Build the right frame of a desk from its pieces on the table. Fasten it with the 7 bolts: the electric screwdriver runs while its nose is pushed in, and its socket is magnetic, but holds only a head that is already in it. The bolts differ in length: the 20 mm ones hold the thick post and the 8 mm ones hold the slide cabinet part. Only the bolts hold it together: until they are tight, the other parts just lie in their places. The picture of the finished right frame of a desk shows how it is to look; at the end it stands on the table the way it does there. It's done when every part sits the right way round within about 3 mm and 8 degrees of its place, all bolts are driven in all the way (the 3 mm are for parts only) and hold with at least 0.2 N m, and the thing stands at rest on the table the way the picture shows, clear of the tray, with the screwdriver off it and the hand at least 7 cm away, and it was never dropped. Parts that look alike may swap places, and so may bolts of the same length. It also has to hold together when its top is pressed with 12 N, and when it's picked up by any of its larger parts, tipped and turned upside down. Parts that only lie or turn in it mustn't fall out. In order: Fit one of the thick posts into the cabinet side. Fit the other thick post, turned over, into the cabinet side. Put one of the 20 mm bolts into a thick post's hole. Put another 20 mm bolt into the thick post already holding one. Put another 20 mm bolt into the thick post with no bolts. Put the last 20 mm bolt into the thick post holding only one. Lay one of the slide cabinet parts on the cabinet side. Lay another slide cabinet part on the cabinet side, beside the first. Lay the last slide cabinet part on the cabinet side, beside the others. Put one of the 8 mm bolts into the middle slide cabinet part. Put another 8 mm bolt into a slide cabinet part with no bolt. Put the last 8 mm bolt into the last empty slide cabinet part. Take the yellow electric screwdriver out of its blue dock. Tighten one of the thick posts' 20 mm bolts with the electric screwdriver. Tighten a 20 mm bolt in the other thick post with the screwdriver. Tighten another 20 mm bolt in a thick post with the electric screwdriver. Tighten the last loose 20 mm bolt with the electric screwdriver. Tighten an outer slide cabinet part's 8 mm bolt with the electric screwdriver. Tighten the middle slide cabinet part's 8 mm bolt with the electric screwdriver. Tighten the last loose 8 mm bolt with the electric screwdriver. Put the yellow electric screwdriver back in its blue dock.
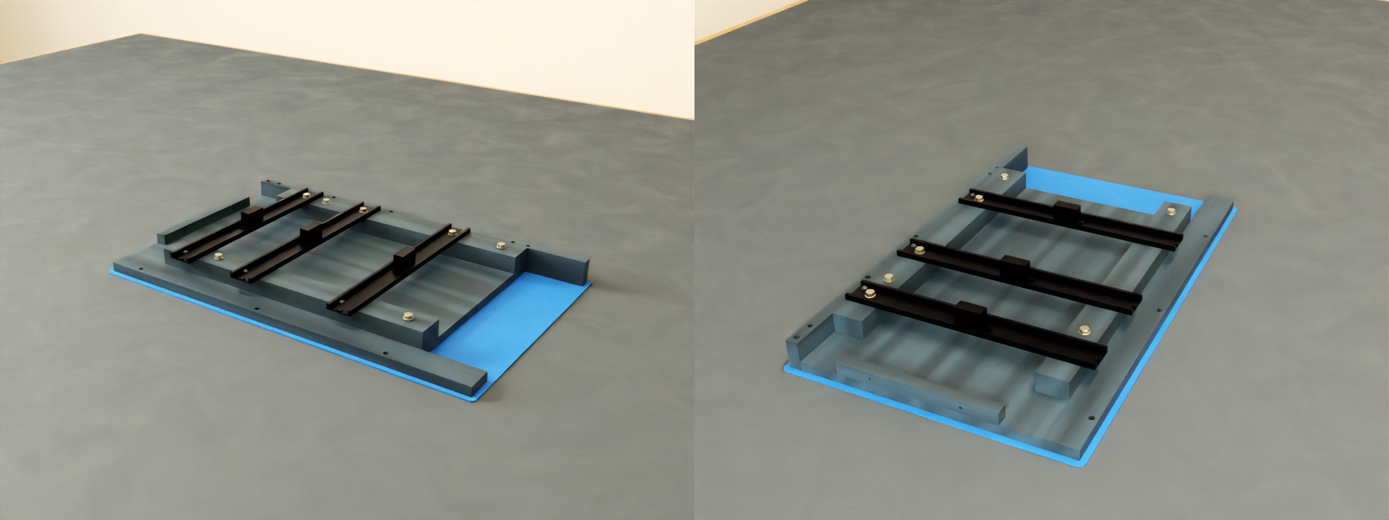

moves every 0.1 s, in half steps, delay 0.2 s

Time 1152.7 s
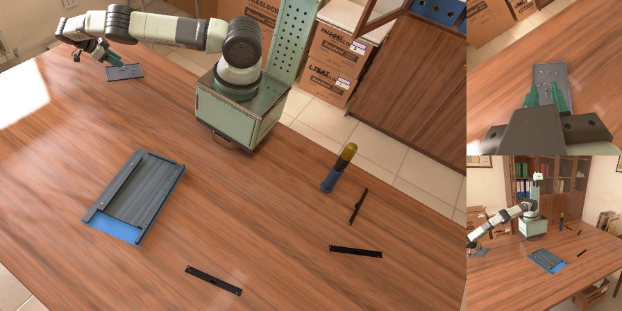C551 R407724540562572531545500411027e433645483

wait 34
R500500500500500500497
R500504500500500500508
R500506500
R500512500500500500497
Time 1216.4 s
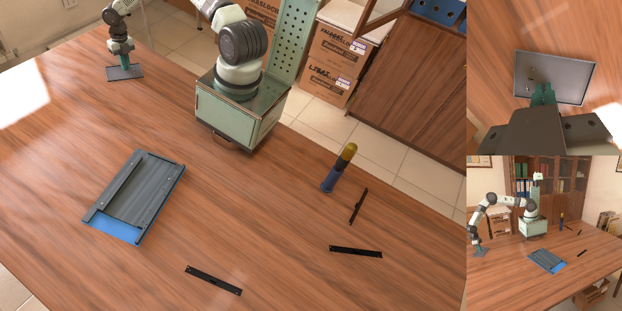C551 R411734544509599489423500436006e467622541

R504488486500526500500
R505492478500542500500
R505498474500554500500e501478494
R505502474501554498500
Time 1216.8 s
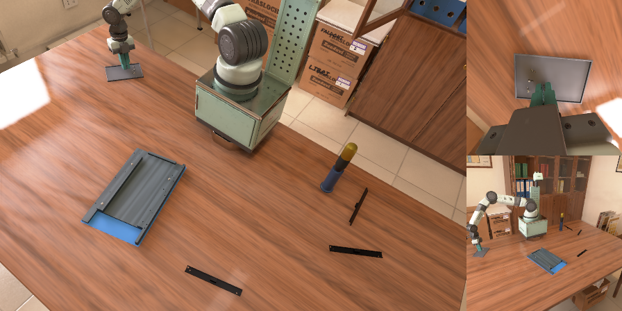C551 R412732542507599488415500447006e467618540

R505506478500546500500
R504510486500528500500
R501512494500512500500
R499508497500504500500
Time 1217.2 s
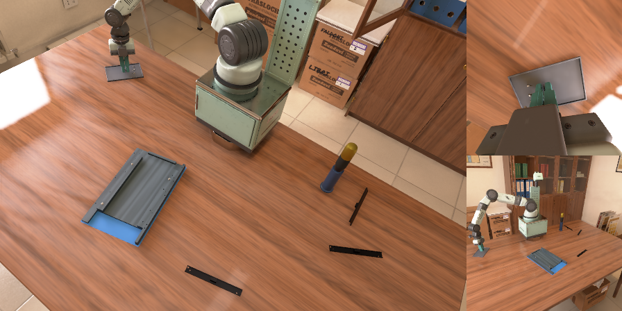C551 R413733537503599486402500480006e467615539

R500504500
hold
hold
hold
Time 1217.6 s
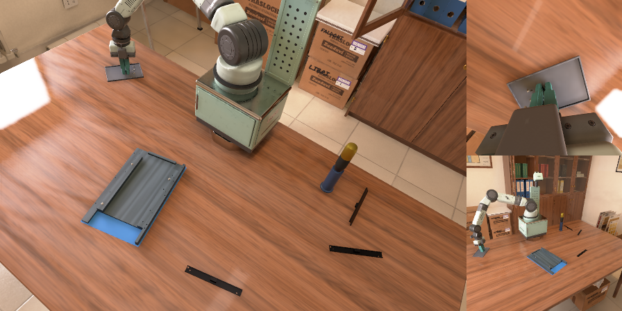C551 R413734537502599486401500483006e466616538

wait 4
R500500500500500500505
hold
R500500500500500500504
hold
hold
hold
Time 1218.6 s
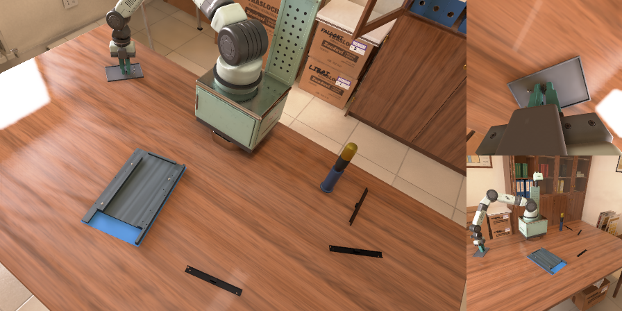C551 R413734537502599486401500483010e466616538

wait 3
R500500500500500500505
hold
hold
R500500500500500500497
hold
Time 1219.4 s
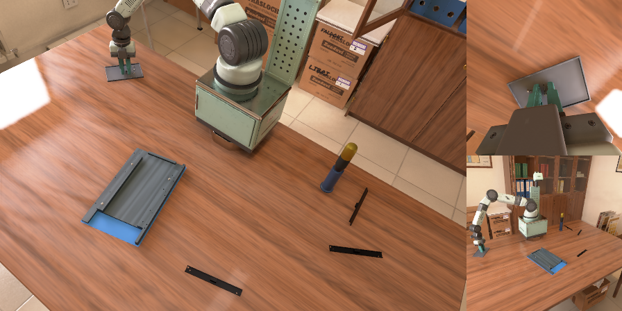C551 R413734537502599486401500483015e466616538

hold
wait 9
R500498500
R500494500
R500486500496500498500
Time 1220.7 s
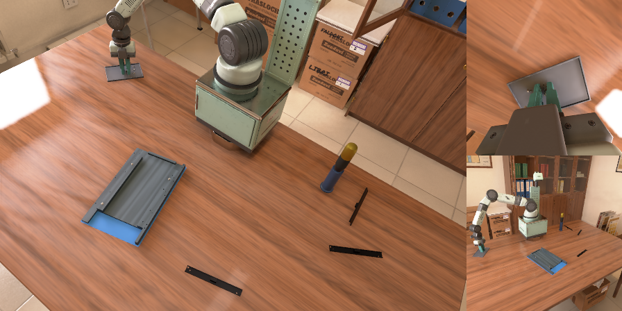C551 R413734537502599486401500483012e466616538

R500474500490500498500
R500464500482500497504
R500458500471500496500
R502460501461500494506
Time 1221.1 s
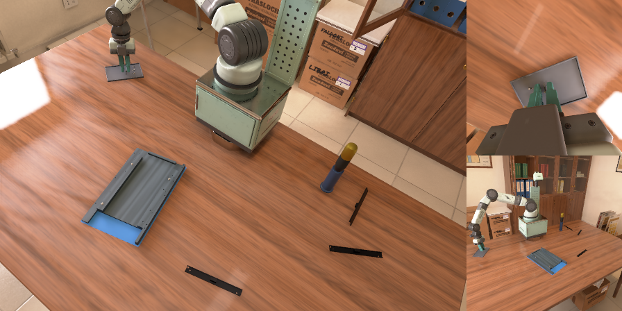C551 R413729537504598480401500483015e469615541

R502468501456500492500
R500476500454500491503
R500486500454500491500
R500498500459500494500
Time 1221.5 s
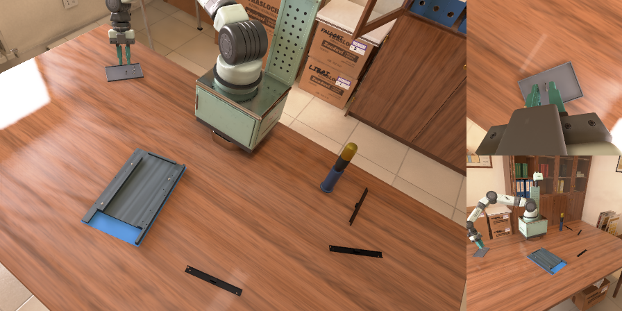C551 R413722537508587452401500484024e474626547

R501508498467500495500
R501512498480500496500
R498514499490500498500
R498510499496500500500
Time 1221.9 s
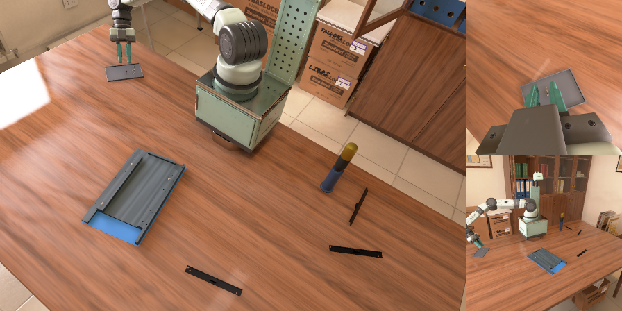C551 R413722537511574433401500484024e472640547

hold
hold
hold
hold
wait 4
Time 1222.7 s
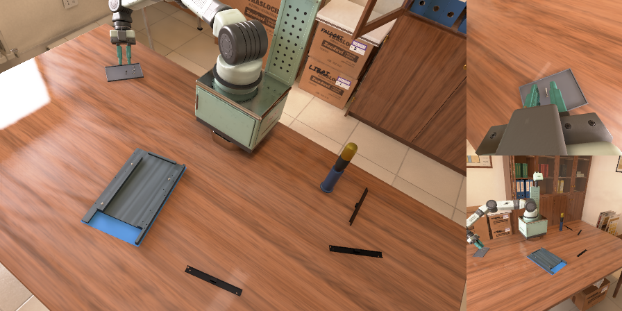C551 R413723537511572432401500484024e471642546

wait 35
R500502500500500500497
R500504500500500500508
R500506500
R500512500500498500497
R500516500
R500518500
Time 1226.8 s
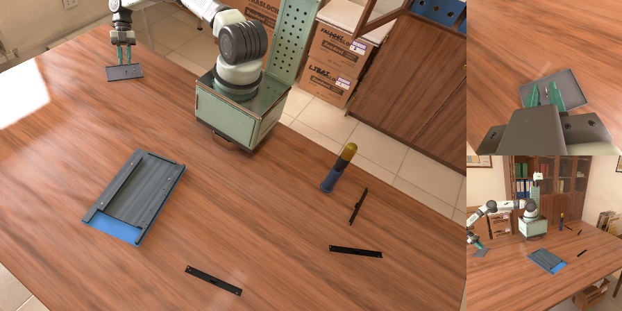C551 R413725537511572432401500483022e471644546

R499518502500500500497
R499518502
R500518500
R500516500
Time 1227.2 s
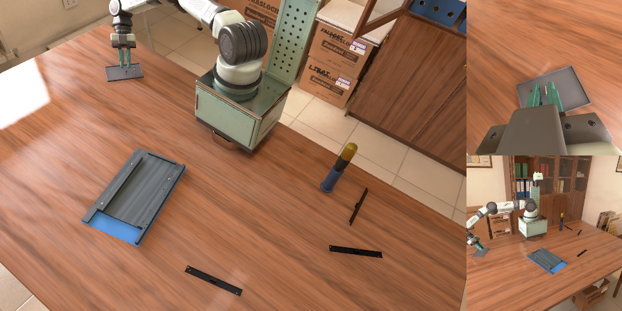C551 R413729537512572432402500483016e470647545

R500514500
R500508500
R500504500500500500503
hold
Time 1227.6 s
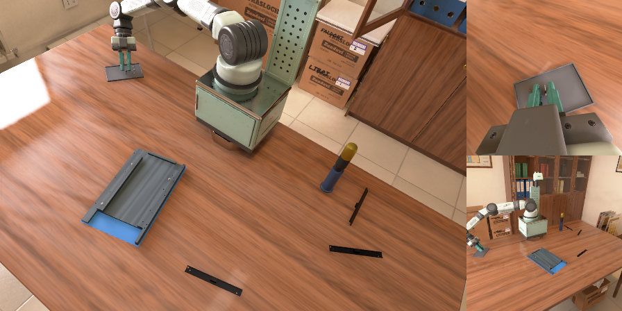C551 R413731537512572432402500483016e469650544

hold
R499500502500500500497
hold
hold
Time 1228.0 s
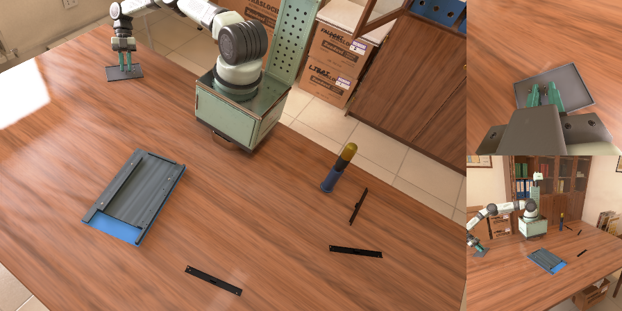C551 R413732537512572432402500483019e469650544

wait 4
R500500500500500500503
hold
hold
R500500500500500500497
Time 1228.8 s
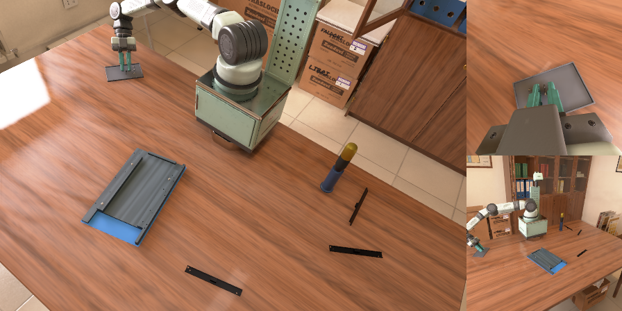C551 R413732537512572432402500483019e469650544

hold
R500500500500500500495
R500502500500500500506
hold
R501502498
